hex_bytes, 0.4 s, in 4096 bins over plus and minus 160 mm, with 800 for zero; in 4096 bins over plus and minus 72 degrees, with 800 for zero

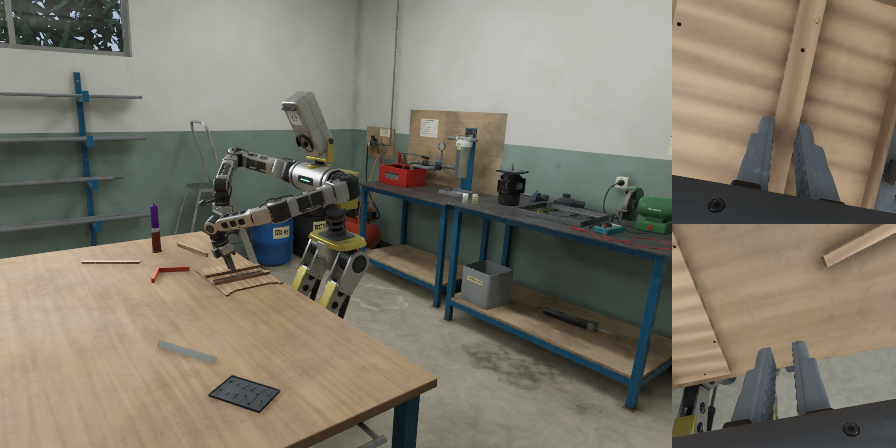R -494 577 2064, 0 100 0, -59 0 81, 16. L -415 682 1868, 28 94 20, 59 0 -81, 18. Base. Camera 708, 1 25 97, 100 -3 0

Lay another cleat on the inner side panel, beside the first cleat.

800800800800800800DB67ED7FF839800800800E85800800800
